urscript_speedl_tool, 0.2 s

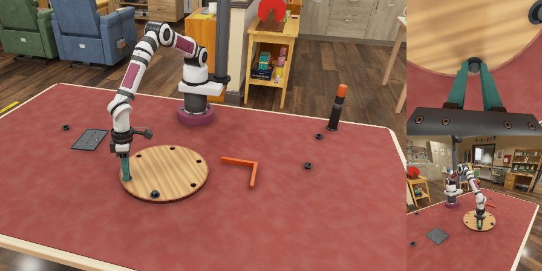R -250 695 833, -2 100 -5, 10 -5 -99, 21. Camera 724, 1 54 84, 100 -1 0

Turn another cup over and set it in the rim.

speedl(in_tool([-0.003, 0.000, 0.006, 0.15, 0.10, 0.00]), a=5)
rq_move(207)
